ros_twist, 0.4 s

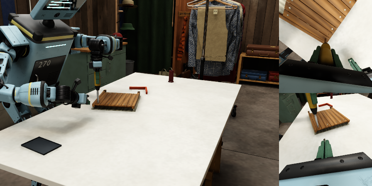R 501 -152 857, -3 89 -46, 99 10 14, 2. L 451 16 933, 0 0 -100, 65 -76 0, 34. Base. Camera 1361 -1259 1328, -43 86 -29, 89 45 2

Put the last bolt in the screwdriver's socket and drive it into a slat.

right_twist: {linear: {x: 0.009, y: 0.180, z: 0.022}, angular: {x: 0.57, y: 0.27, z: -0.10}}
right_gripper: {position: 0.000}
left_twist: {linear: {x: 0.001, y: 0.000, z: -0.002}, angular: {x: 0.00, y: 0.00, z: 0.00}}
left_gripper: {position: 0.025}
cmd_vel: {linear: {x: 0.000, y: 0.000}, angular: {z: 0.000}}
